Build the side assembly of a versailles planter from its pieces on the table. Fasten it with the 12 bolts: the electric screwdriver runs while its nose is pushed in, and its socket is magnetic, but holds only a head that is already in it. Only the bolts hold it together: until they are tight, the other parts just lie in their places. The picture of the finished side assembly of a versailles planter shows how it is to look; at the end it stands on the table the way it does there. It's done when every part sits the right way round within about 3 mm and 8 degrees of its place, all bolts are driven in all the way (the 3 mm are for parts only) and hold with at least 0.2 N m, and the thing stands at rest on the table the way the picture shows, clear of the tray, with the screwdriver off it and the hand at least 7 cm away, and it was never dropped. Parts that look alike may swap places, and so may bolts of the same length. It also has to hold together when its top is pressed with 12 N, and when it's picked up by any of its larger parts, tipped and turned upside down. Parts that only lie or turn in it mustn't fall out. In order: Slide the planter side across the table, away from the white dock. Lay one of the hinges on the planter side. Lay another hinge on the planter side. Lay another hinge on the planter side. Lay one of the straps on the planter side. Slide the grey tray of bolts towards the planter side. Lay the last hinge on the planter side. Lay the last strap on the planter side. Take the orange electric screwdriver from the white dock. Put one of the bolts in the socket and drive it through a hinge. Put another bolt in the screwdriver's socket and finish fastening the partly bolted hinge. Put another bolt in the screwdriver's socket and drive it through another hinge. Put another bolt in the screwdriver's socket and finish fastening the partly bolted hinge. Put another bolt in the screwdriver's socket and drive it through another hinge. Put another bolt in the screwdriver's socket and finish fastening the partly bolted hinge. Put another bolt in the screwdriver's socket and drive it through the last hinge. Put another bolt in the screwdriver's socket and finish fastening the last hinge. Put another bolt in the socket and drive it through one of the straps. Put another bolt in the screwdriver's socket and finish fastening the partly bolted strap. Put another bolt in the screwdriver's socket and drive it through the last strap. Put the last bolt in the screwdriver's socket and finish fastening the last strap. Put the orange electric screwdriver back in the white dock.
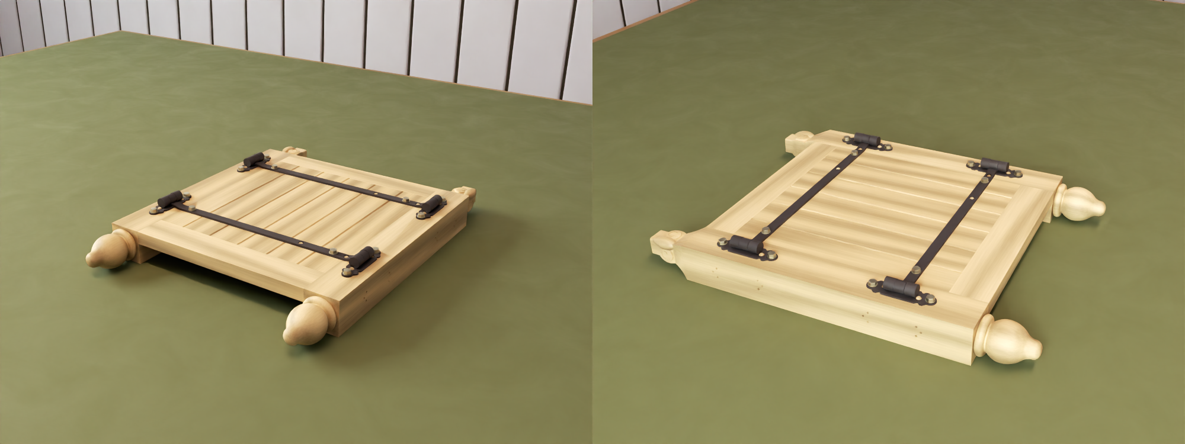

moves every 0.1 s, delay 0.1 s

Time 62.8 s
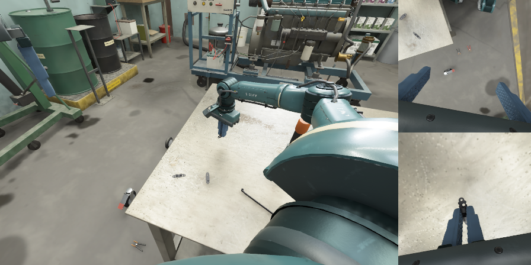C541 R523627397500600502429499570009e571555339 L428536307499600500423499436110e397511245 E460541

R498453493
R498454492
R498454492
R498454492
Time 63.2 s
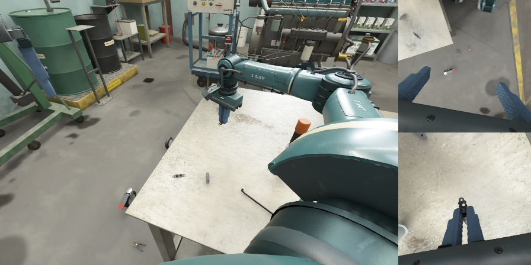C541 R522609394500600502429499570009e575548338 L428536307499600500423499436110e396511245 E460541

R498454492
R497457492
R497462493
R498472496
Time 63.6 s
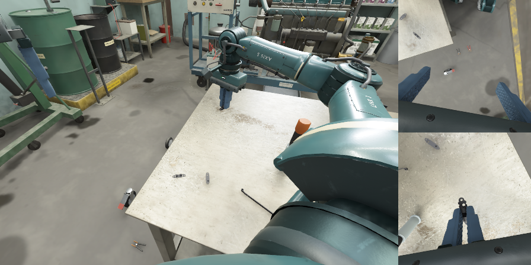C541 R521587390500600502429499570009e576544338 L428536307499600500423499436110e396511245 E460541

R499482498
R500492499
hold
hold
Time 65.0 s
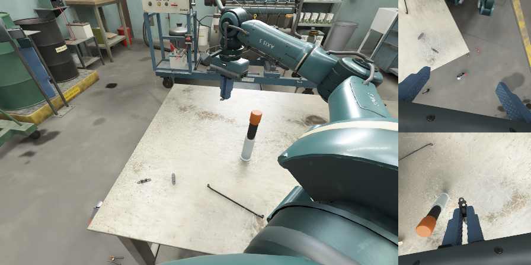C541 R520579389500600501429499570009e571542341 L428536307499600500423499436110e395511243 E460541

B483487439
B486489450
R499499500500500499500 B490492464
R499500500 B495496480
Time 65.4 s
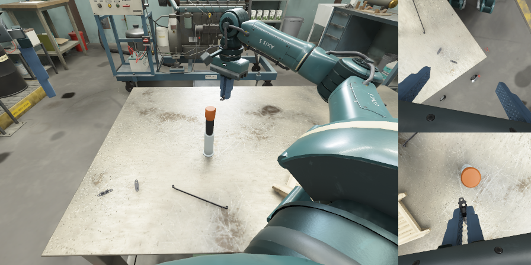C541 R520579389500600501429499570009e573542340 L427536307499600500423499436110e395511244 E460541

B498498490
B498495485
B495490469
B492485452
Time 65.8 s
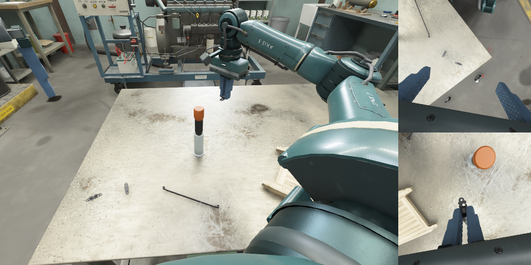C541 R521579389501600501429500570009e574542340 L428536307499600500423500436110e397511244 E460541

B489481440
B488478433
B487478431
B488479433
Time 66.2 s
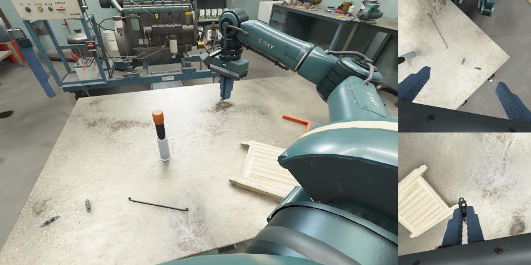C541 R520579389500600501429499570009e571542340 L428536307499600500423500436110e395511242 E460541

B489482440
B492485451
B494489466
B497495483
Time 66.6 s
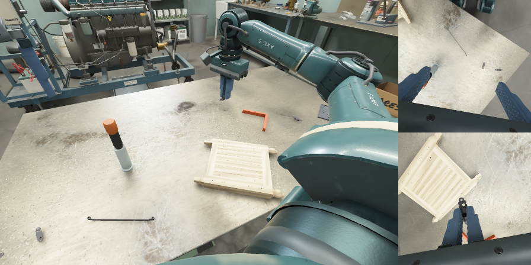C541 R520579389500600501429499570009e572542340 L427536307499600500423499436110e395511244 E460541

hold
hold
hold
hold
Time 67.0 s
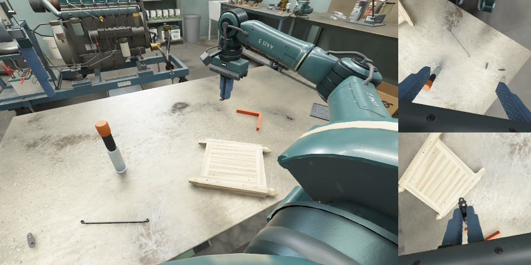C541 R520579389500600501429499570009e575542339 L428536307499600500423500436110e397511246 E460541

hold
hold
hold
hold
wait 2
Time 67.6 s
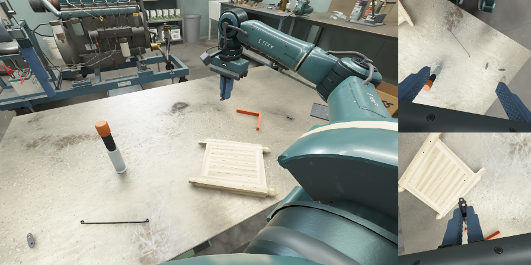C541 R520579389500600501429499570009e575542339 L428536307499600500423499436110e396511245 E460541

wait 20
R500502500500501500500
R501508500500505500500
R502517499500510500500
R503527499500516500500
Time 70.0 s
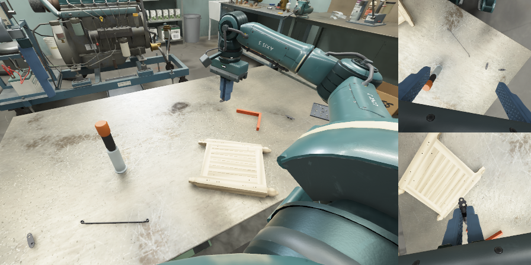C541 R521581389500600501433499574009e575543339 L428536307499600500423499436110e396511245 E460541

R504535498500521500500
R504541498500525500500
R505543499500527500500
R504544499500527501500
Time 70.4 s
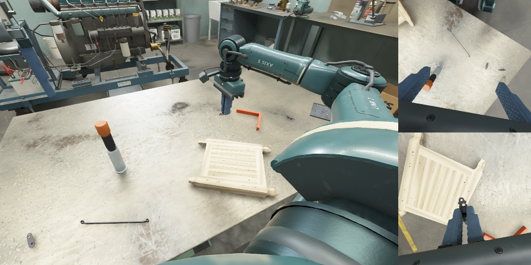C541 R523597388501600501460500592009e578546337 L428536307499600500423499436110e396511245 E460541

R504545498500527501500
R504545498500527500500
R504542498501525500500
R504538499501521500500
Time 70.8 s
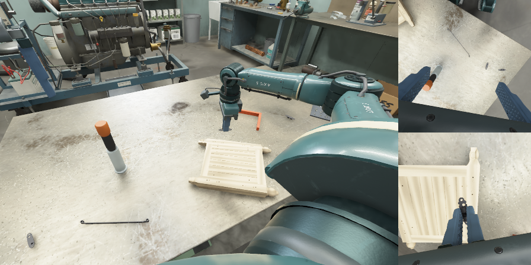C541 R525616387501600500499500600009e579550336 L428536307499600500423499436110e396511245 E460541

R504532499500515500500
R503524499500508500500
R503516499500503500500
hold
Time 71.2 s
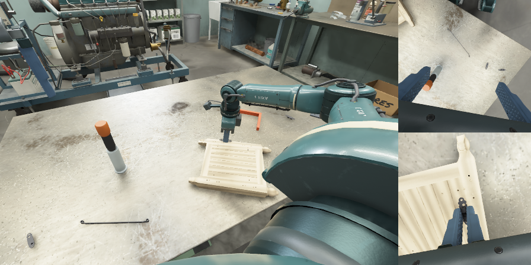C541 R527628387501600500518500598009e578553336 L428536307499600500423499436110e396511245 E460541

hold
hold
hold
R500500500
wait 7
R499501501
R494503505
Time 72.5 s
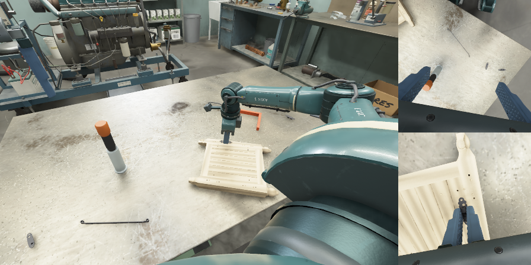C541 R527629387501600500518500598009e578554336 L428536307499600500423499436110e396511245 E460541

R489505510
R485507514
R485509514
R490510509501499500500
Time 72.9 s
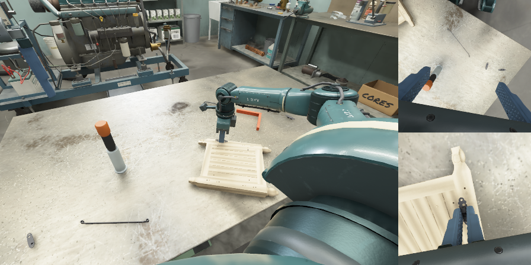C541 R522632391501600500518500598009e573556338 L428536307499600500423499436110e396511245 E460541

R496510504
R498507501
R498503501
R500501500
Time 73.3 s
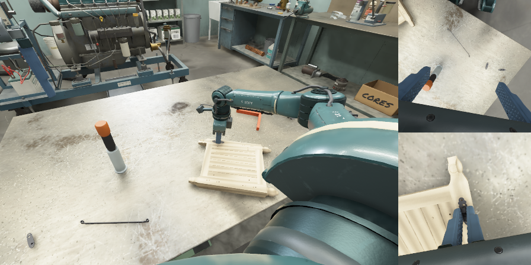C541 R520635393501600501517499599009e569559339 L428536307499600500423499436110e396511245 E460541

R502501500
R501501500
R500500501
R500500500
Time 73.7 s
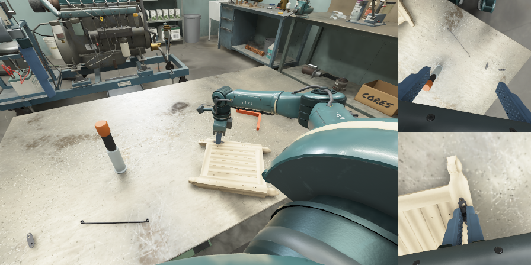C541 R520635393501600501517499599009e569559339 L428536307499600500423499436110e396511245 E460541

R500500499
R500501499
R500502500
hold
hold
